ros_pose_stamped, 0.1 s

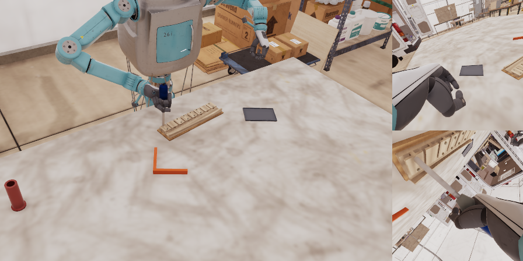R 521 -283 162, 94 -34 -2, 34 94 3, 0, tips 35 63 103, 20 36 69, 5 35 69. L 392 306 163, 0 -41 -91, -100 -1 0, 0, tips 18 -36 106, 18 -58 107, 7 -43 74. Base. Camera 1548 -922 1060, -61 47 -64, 57 82 6
right_pose: {position: {x: 0.5210, y: -0.2827, z: 0.1615}, orientation: {x: 0.131, y: 0.703, z: -0.110, w: 0.690}}
right_gripper: {position: 0.0000}
right_thumb: {thumb_x: 0.0354, thumb_y: 0.0632, thumb_z: 0.1029}
right_index: {index_x: 0.0199, index_y: 0.0365, index_z: 0.0695}
right_middle: {middle_x: 0.0054, middle_y: 0.0352, middle_z: 0.0692}
left_pose: {position: {x: 0.3917, y: 0.3057, z: 0.1626}, orientation: {x: 0.696, y: -0.687, z: 0.149, w: 0.149}}
left_gripper: {position: 0.0000}
left_thumb: {thumb_x: 0.0177, thumb_y: -0.0360, thumb_z: 0.1063}
left_index: {index_x: 0.0183, index_y: -0.0584, index_z: 0.1075}
left_middle: {middle_x: 0.0066, middle_y: -0.0434, middle_z: 0.0741}
base: {forward: 0.0000, left: 0.0000, turn_left: 0.000}

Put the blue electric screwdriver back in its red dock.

right_pose: {position: {x: 0.5227, y: -0.2757, z: 0.1626}, orientation: {x: 0.113, y: 0.706, z: -0.123, w: 0.689}}
right_thumb: {thumb_x: 0.0345, thumb_y: 0.0656, thumb_z: 0.1020}
right_index: {index_x: 0.0214, index_y: 0.0471, index_z: 0.0557}
right_middle: {middle_x: 0.0055, middle_y: 0.0441, middle_z: 0.0580}
left_pose: {position: {x: 0.3918, y: 0.3057, z: 0.1626}, orientation: {x: 0.696, y: -0.687, z: 0.149, w: 0.149}}
left_gripper: {position: 0.0003}
left_thumb: {thumb_x: 0.0178, thumb_y: -0.0360, thumb_z: 0.1063}
left_index: {index_x: 0.0182, index_y: -0.0583, index_z: 0.1074}
left_middle: {middle_x: 0.0065, middle_y: -0.0434, middle_z: 0.0738}
